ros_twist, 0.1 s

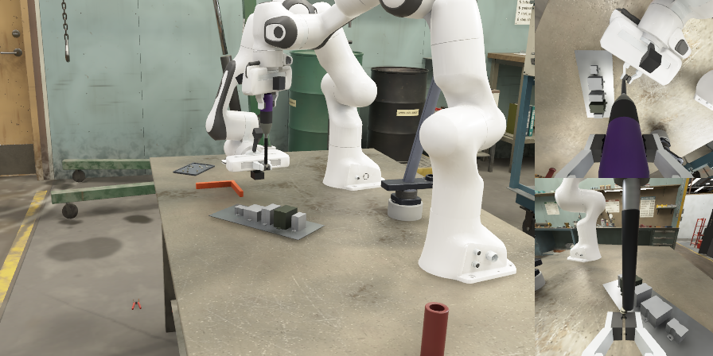R 388 -167 885, -17 98 0, 98 17 0, 3. L 389 -154 1080, 0 0 -100, -75 -66 0, 37. Camera 793 1524 1346, -23 -93 -27, -97 23 1

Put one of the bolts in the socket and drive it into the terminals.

right_twist: {linear: {x: 0.000, y: 0.000, z: 0.000}, angular: {x: 0.00, y: 0.00, z: 0.00}}
right_gripper: {position: 0.006}
left_twist: {linear: {x: -0.010, y: 0.008, z: -0.003}, angular: {x: 0.00, y: 0.00, z: 0.00}}
left_gripper: {position: 0.000}
